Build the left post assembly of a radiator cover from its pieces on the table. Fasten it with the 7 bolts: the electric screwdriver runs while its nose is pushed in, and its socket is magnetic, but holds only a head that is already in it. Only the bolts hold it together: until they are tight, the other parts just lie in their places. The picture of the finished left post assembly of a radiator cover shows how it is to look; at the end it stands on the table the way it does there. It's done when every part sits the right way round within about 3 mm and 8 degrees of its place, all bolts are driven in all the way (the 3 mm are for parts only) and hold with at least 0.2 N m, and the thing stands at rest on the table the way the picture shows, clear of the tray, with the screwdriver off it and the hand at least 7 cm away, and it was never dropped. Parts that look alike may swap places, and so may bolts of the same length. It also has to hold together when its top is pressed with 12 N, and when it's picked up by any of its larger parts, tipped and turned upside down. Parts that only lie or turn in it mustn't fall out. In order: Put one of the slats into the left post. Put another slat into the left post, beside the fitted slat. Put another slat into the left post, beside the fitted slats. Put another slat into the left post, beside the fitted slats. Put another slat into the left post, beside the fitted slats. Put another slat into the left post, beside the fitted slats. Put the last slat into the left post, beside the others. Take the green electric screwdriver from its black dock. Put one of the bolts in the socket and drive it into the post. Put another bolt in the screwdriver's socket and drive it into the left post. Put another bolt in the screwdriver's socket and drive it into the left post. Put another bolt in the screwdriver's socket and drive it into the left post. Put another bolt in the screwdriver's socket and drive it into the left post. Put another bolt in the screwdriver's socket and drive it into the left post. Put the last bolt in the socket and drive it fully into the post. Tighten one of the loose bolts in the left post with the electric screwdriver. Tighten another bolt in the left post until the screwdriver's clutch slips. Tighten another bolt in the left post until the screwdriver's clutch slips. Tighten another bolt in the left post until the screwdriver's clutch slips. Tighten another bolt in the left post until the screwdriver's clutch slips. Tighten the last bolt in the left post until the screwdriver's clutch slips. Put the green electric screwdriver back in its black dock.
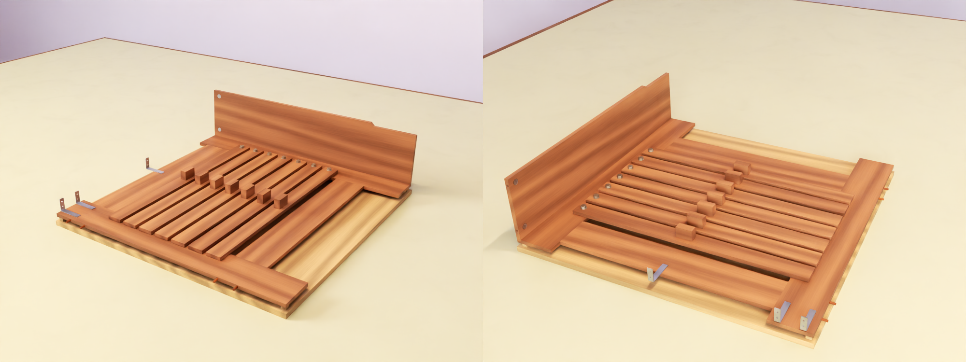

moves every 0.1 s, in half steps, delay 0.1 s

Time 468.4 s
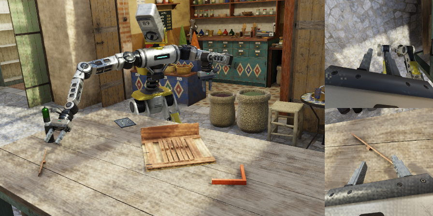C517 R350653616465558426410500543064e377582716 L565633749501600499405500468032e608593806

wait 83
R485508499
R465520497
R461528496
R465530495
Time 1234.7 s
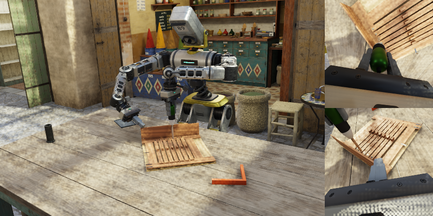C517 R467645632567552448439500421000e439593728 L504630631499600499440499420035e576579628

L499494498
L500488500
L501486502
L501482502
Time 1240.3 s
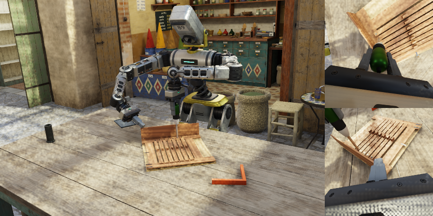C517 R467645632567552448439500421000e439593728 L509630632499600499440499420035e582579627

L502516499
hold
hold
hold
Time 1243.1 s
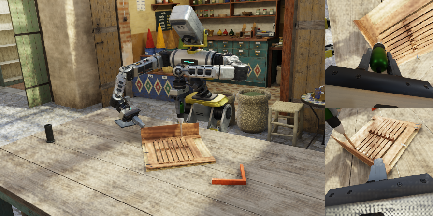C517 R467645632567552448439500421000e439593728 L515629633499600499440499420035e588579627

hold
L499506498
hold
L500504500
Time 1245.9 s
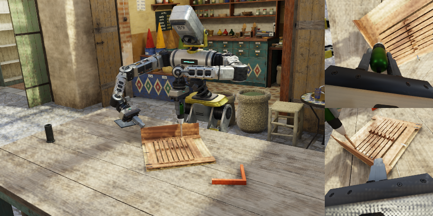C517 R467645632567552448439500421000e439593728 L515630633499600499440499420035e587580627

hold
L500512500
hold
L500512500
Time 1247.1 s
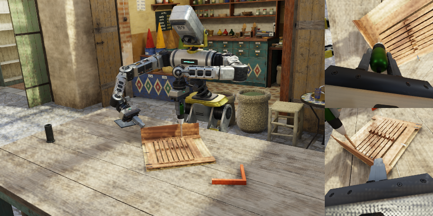C517 R467645632567552448439500421000e439593728 L515630633499600499440499420035e587580627

hold
hold
hold
hold
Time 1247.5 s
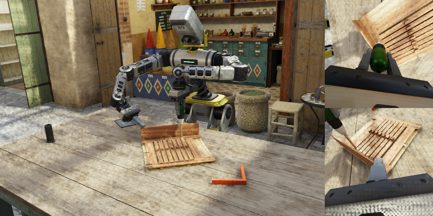C517 R467645632567552448439500421000e439593728 L515630633499600499440499420035e588580627

L500510500
L500500500
L499488498
L499482498
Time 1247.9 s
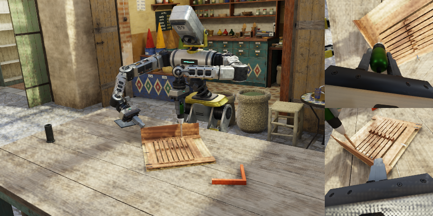C517 R467645632567552448439500421000e439593728 L515629633499600499440499420035e587580627

L499474498e498482501
L499470498
L500478500
hold
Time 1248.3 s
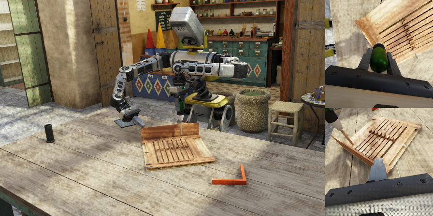C517 R467645632568552448439500421000e438594728 L515624633499600499440499420035e587577627

hold
hold
hold
hold
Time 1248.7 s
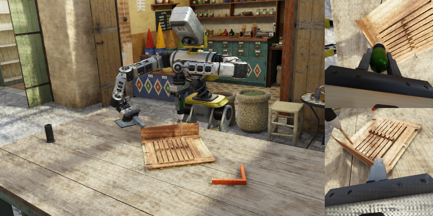C517 R467645632568552448439500421000e438594728 L515624633499600499440499420035e587577627

hold
hold
hold
hold
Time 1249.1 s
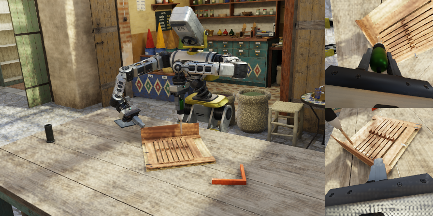C517 R467645632568552448439500421000e438594728 L515624633499600499440499420035e587577627

hold
hold
hold
hold
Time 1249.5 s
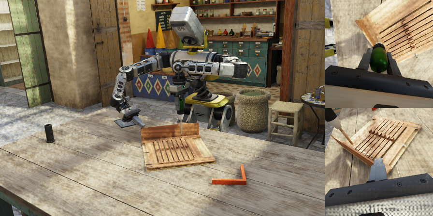C517 R467645632568552448439500421000e438594728 L515624633499600499440499420035e587577627

hold
hold
hold
hold
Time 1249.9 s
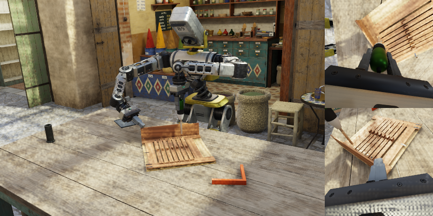C517 R467645632568552448439500421000e438594728 L515624633499600499440499420035e587577627

hold
hold
hold
hold
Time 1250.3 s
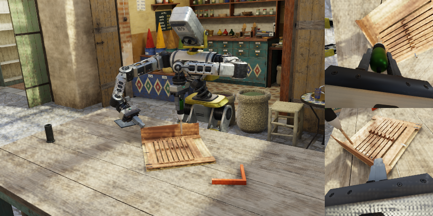C517 R467645632568552448439500421000e438594728 L515624633499600499440499420035e587577627

hold
hold
hold
hold
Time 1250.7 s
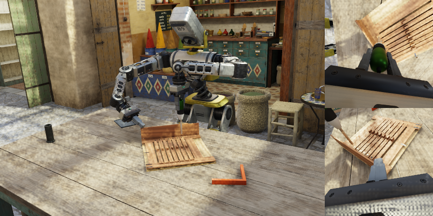C517 R467645632568552448439500421000e438594728 L515624633499600499440499420035e587577627

hold
hold
hold
hold
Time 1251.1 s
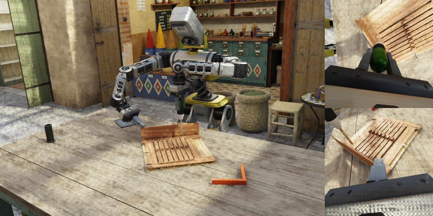C517 R467645632568552448439500421000e438594728 L515624633499600499440499420035e587577627

hold
hold
hold
hold
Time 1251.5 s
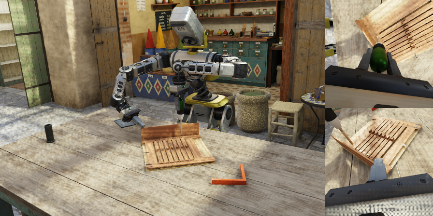C517 R467645632568552448439500421000e438594728 L515624633499600499440499420035e587577627

hold
hold
hold
hold
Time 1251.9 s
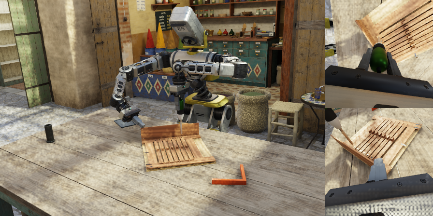C517 R467645632568552448439500421000e438594728 L515624633499600499440499420035e587577627

hold
hold
hold
hold
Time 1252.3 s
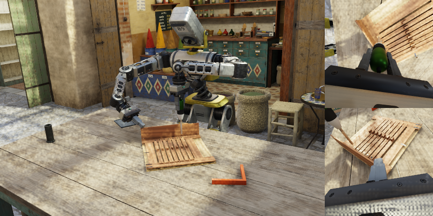C517 R467645632568552448439500421000e438594728 L515624633499600499440499420035e587577627

hold
hold
hold
hold
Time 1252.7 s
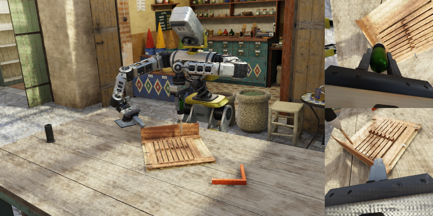C517 R467645632568552448439500421000e438594728 L515624633499600499440499420035e587577627

hold
hold
hold
hold
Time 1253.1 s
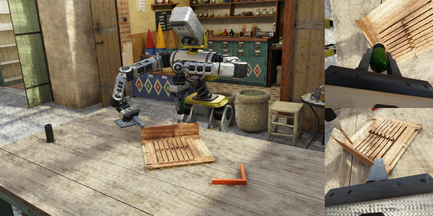C517 R467645632568552448439500421000e438594728 L515624633499600499440499420035e587577627

hold
hold
hold
hold
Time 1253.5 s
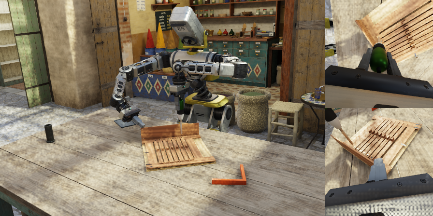C517 R467645632568552448439500421000e438594728 L515624633499600499440499420035e587577627

hold
hold
hold
hold
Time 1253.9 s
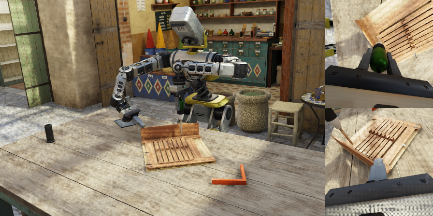C517 R467645632568552448439500421000e438594728 L515624633499600499440499420035e587577627

hold
hold
hold
hold
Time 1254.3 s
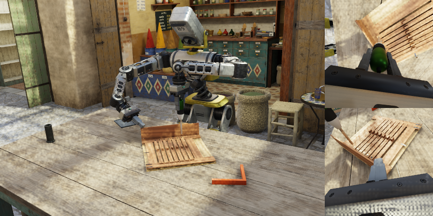C517 R467645632568552448439500421000e438594728 L515624633499600499440499420035e587577627

hold
hold
hold
hold
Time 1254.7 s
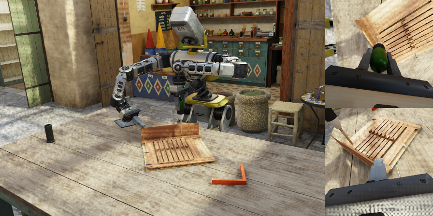C517 R467645632568552448439500421000e438594728 L515624633499600499440499420035e587577627

hold
hold
hold
hold
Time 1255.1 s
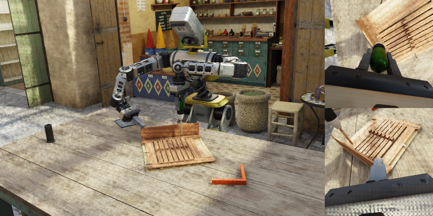C517 R467645632568552448439500421000e438594728 L515624633499600499440499420035e587577627

hold
hold
hold
hold
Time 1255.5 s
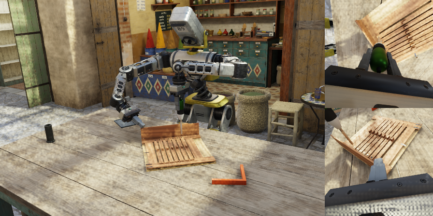C517 R467645632568552448439500421000e438594728 L515624633499600499440499420035e587577627

hold
hold
hold
hold
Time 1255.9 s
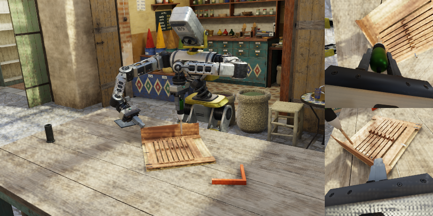C517 R467645632568552448439500421000e438594728 L515624633499600499440499420035e587577627

hold
hold
hold
hold
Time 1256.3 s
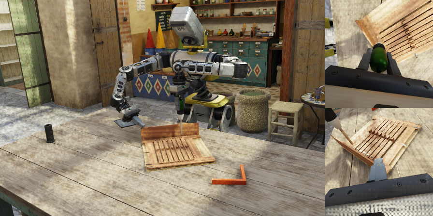C517 R467645632568552448439500421000e438594728 L515624633499600499440499420035e587577627

hold
hold
hold
hold
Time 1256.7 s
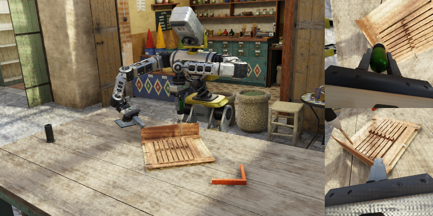C517 R467645632568552448439500421000e438594728 L515624633499600499440499420035e587577627

hold
hold
hold
hold
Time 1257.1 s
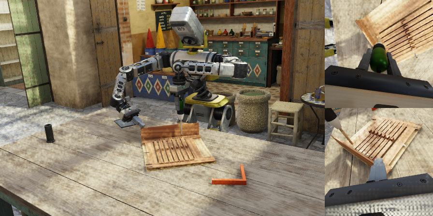C517 R467645632568552448439500421000e438594728 L515624633499600499440499420035e587577627

hold
hold
hold
hold
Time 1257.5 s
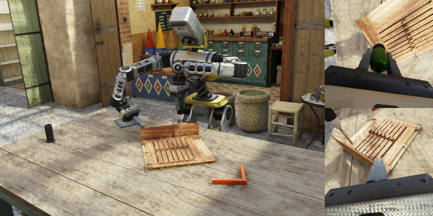C517 R467645632568552448439500421000e438594728 L515624633499600499440499420035e587577627

hold
hold
hold
hold
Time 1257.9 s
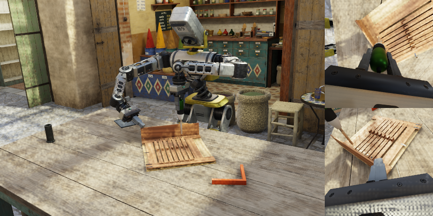C517 R467645632568552448439500421000e438594728 L515624633499600499440499420035e587577627

hold
L499498498
L499482498
L501460497
